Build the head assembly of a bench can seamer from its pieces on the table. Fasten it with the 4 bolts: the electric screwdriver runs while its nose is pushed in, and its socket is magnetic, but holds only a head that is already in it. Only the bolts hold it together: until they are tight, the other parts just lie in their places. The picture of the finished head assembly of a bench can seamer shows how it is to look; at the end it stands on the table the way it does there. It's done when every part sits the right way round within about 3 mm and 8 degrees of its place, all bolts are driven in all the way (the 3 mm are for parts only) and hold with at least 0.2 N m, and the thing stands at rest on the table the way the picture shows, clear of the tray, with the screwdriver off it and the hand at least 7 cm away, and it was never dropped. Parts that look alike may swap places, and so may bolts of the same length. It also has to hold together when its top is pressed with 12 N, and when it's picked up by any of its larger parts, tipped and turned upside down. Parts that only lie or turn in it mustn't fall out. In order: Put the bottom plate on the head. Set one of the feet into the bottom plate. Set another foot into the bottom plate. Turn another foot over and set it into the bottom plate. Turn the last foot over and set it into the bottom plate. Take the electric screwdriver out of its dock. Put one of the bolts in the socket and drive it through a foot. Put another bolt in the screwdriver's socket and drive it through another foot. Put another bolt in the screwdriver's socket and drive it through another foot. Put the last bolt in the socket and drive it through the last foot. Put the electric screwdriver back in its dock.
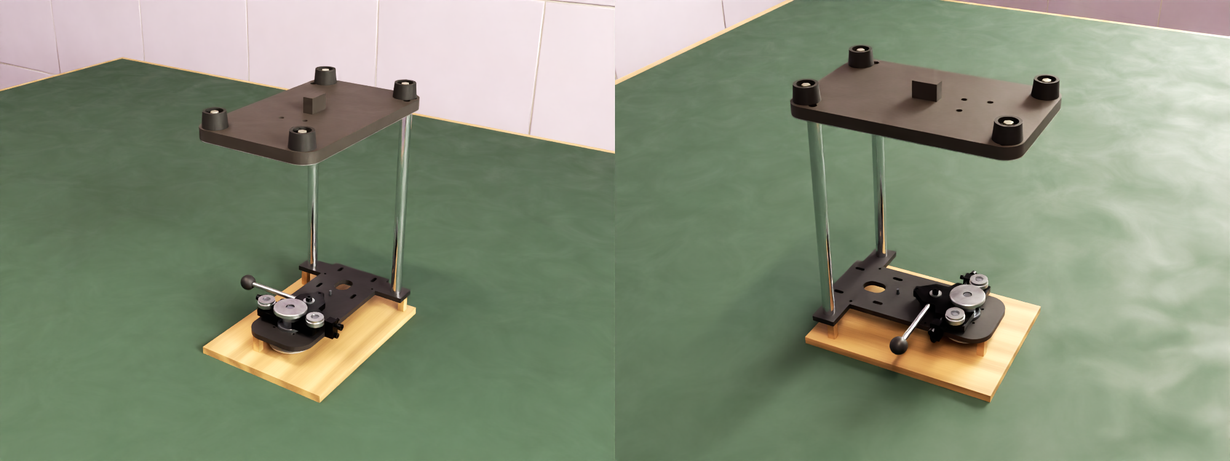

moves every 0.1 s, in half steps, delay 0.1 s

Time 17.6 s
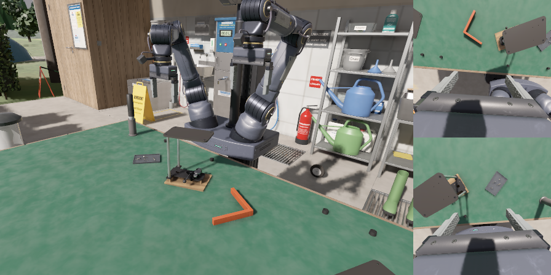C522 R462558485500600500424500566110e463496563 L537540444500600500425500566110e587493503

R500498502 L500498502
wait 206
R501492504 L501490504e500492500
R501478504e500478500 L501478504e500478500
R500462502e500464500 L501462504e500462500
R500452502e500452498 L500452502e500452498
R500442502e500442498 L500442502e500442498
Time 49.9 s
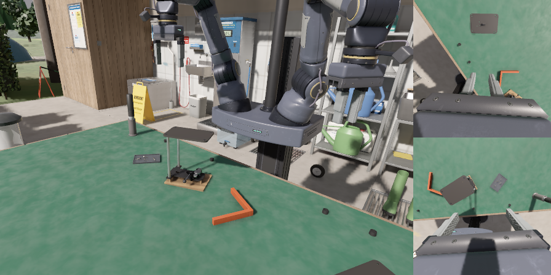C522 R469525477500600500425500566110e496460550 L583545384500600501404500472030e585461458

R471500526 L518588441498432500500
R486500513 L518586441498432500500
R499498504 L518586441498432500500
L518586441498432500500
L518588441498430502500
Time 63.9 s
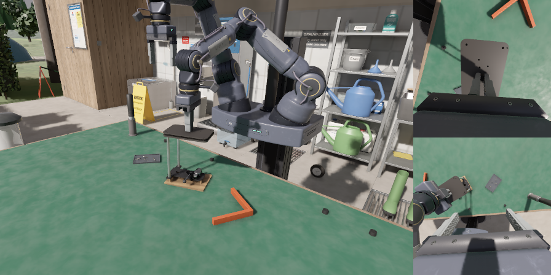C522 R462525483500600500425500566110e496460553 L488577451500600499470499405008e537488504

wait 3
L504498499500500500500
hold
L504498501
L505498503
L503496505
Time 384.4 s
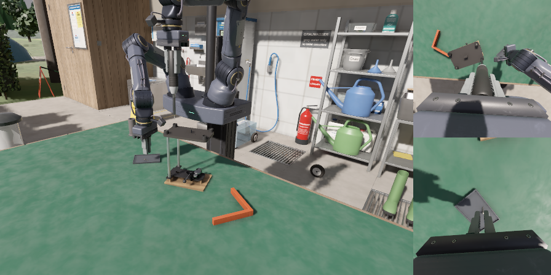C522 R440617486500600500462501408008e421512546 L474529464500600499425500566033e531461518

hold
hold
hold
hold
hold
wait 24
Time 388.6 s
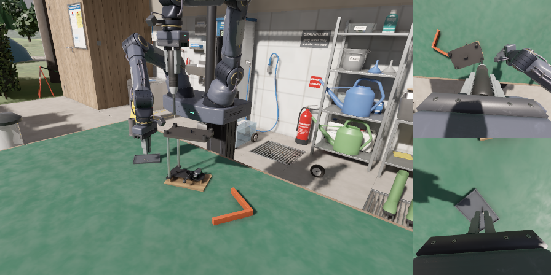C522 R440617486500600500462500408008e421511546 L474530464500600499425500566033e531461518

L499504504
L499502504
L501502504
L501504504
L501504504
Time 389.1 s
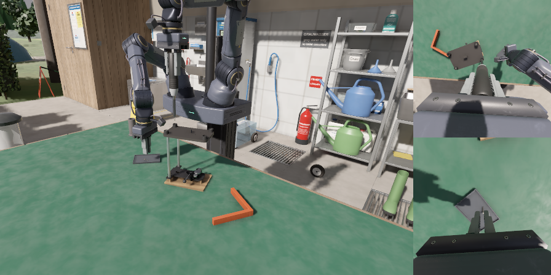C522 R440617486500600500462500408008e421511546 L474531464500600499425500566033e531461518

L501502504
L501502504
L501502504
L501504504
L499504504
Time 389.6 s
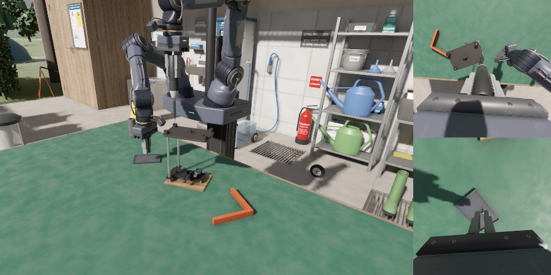C522 R440617486500600500462500408008e421511546 L474533464500600499425500566033e531461518

L499504504
L501502504
L501502504
L500502502
L500504502
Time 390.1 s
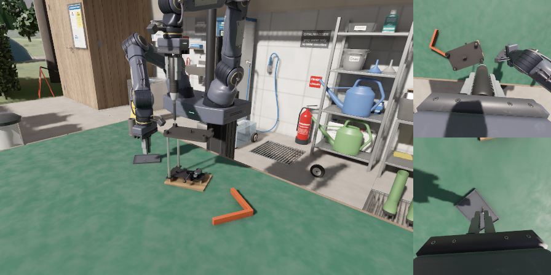C522 R440617486500600500462500408008e421511546 L474535464500600499425500566033e531461518

L501504504
L501502504
hold
hold
L499498504
hold
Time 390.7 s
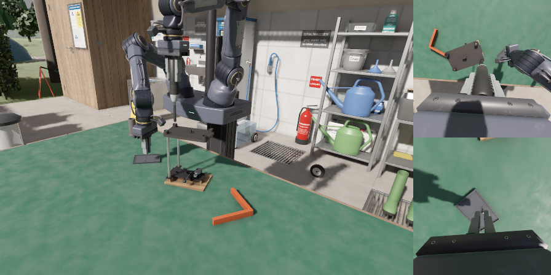C522 R440617486500600500462500408008e421511546 L475536464500600499425500566033e530461518

hold
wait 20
L500494502
hold
L502496500
L502498502
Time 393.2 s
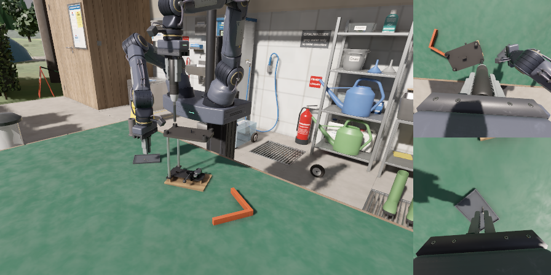C522 R440617486500600500462500408008e421511546 L474536464500600499425500566033e530461518

L500502502
L499502504
L499504504
L501502504
L501502504
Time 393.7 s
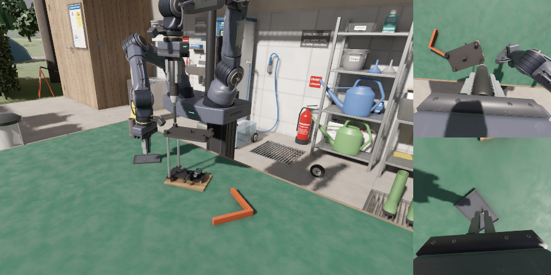C522 R440617486500600500462500408008e421511546 L475538464500600499425500566033e530461517

L500504502
hold
L500496502
hold
hold
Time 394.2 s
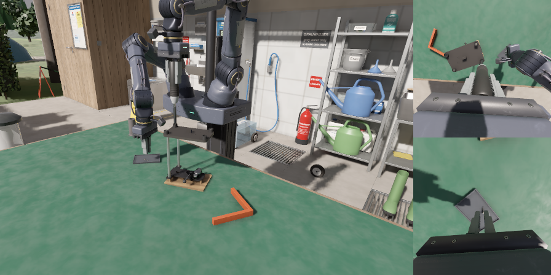C522 R440617486500600500462500408008e421512546 L475538464500600500425500566033e530461517

hold
hold
hold
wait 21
L499502504
L499508504
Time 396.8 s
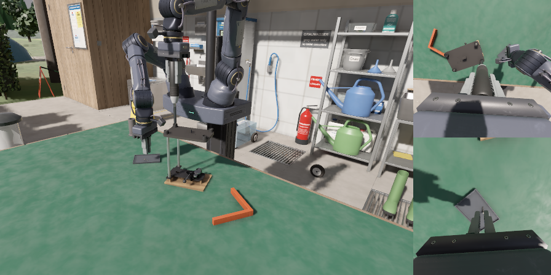C522 R440617486500600500462500408008e421511546 L475538464500600500425500566033e530461517

L501512504
hold
L500506502
hold
hold
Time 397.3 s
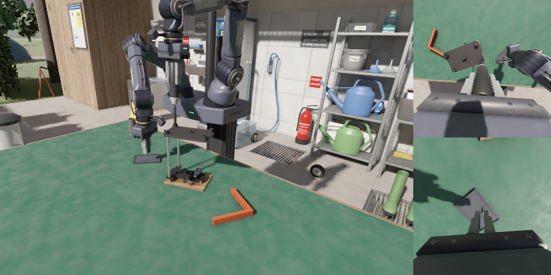C522 R440617486500600500462500408008e421512546 L475539464500600500425500566033e530461517

L500508502
hold
L501506504
hold
L501506504
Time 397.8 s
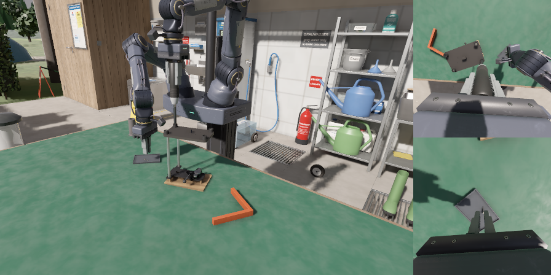C522 R440617486500600500462500408008e421512546 L475539464500600500425500566033e530462517

hold
hold
L500508502
hold
hold
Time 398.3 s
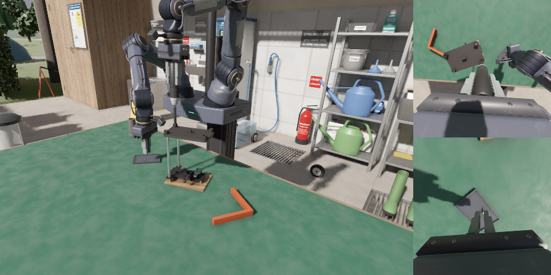C522 R440617486500600500462500408008e421512546 L475539464500600500425500566033e530462517

hold
hold
hold
hold
L501508504
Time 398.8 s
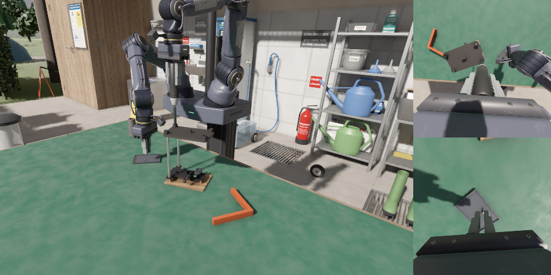C522 R440617486500600500462500408008e421512546 L475539464500600500425500566033e530462517

hold
hold
hold
hold
hold
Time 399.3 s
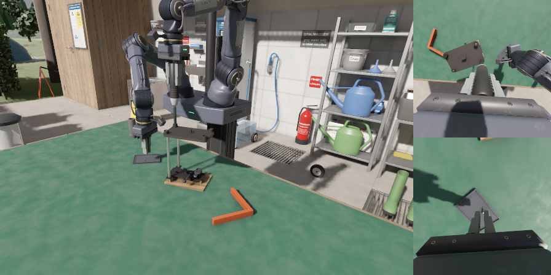C522 R440617486500600500462500408008e421512546 L475540464500600500425500566033e530462517

hold
L500508502
hold
hold
hold
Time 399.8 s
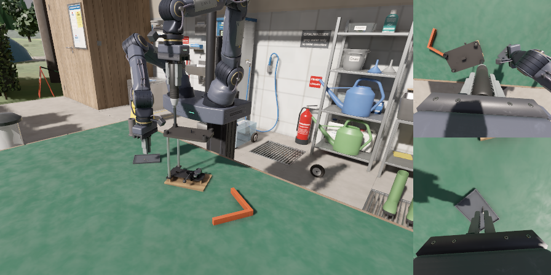C522 R440617486500600500462500408008e421512546 L475540464500600500425500566033e530462517

hold
L501508504
hold
hold
hold
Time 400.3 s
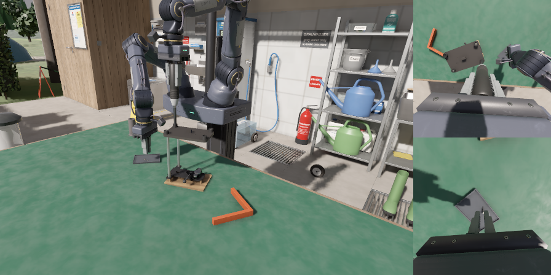C522 R440617486500600500462500408008e421512546 L475540464500600500425500566033e530462517

hold
hold
hold
L501508504
hold
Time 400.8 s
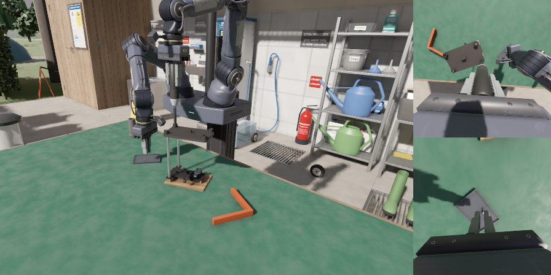C522 R440617486500600500462500408008e421512546 L475540464500600500425500566033e530462517

hold
hold
hold
L500508502
hold
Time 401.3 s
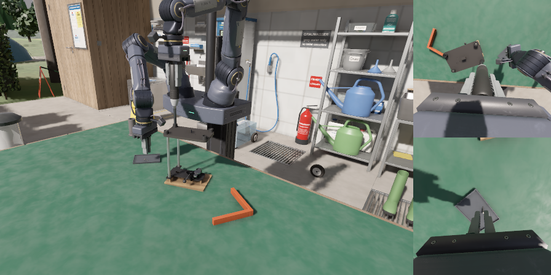C522 R440617486500600500462500408008e421512546 L475540464500600499425500566033e530462517

hold
hold
hold
hold
L499508504
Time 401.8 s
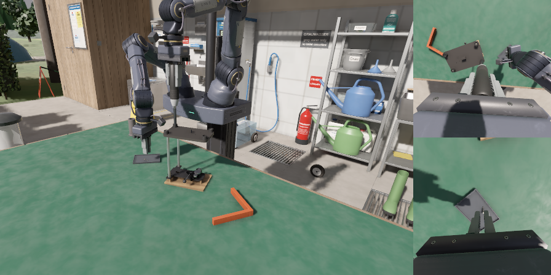C522 R440617486500600500462500408008e421512546 L475541464500600500424500565033e530462517

hold
hold
hold
hold
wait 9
L501502504
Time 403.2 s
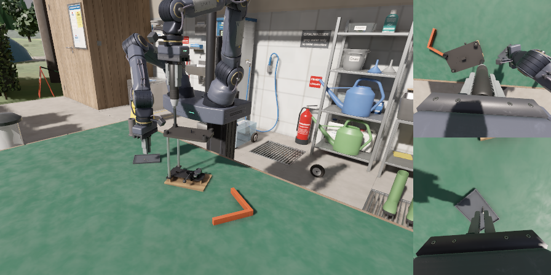C522 R440617486500600500462500408008e421512546 L475541464500600499425500566033e530462517

L501492504
L499480504
L499468504
L497460505
L499474504
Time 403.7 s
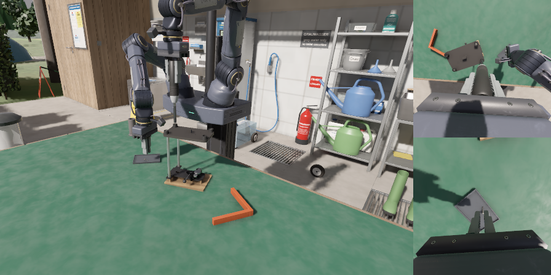C522 R440617486500600500462501408008e421512546 L474536464500600499425500566033e530461517

L499490504
hold
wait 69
R500508502
R500526502
R500536502
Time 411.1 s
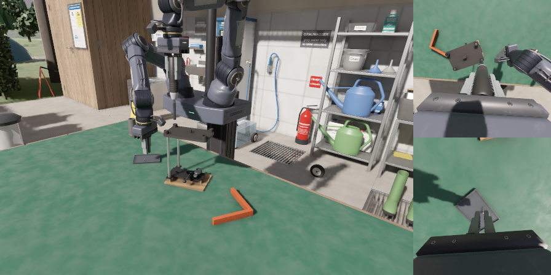C522 R440617486500600500462500408008e421512546 L474535464500600499425500566033e530461518

R500530500
R500524502
R498520502
R499514504
hold
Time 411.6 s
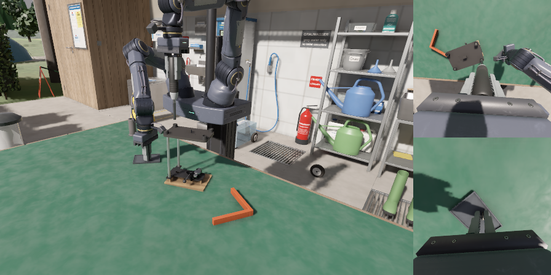C522 R441625486500600501462501408008e422517544 L474535464500600499425500566033e530461518

R500500502
hold
R500500502500502500492
hold
hold
hold
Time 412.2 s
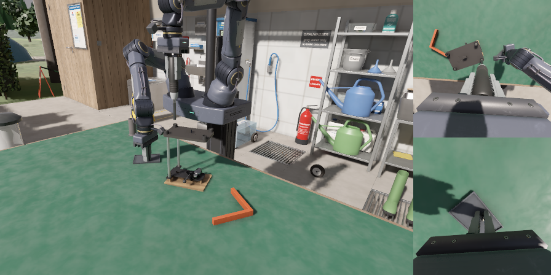C522 R440626486500600500461500408004e422518544 L474535464500600499425500566033e530461518

hold
hold
hold
hold
hold
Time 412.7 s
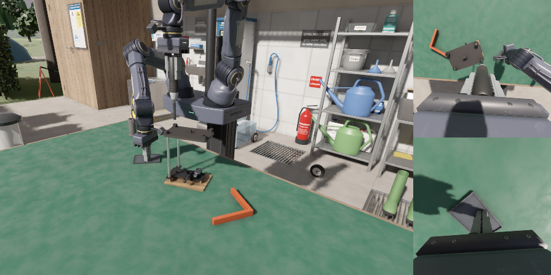C522 R440626486500600500461500408001e422518544 L474535464500600499425500566033e530461518

hold
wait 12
R499486506502508498500
R500466510507520494500
R499456515512538491500
R500462518518552488500
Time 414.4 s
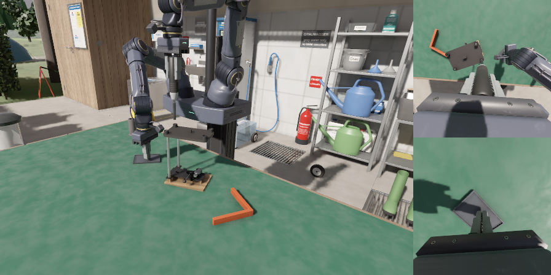C522 R440622487503600503452504412002e421516544 L474535464500600500425500566033e530461518

R498470521522560487500
R498474521522564487500
R499478523521564485500
R499478527521564485500
R498478529521564485500
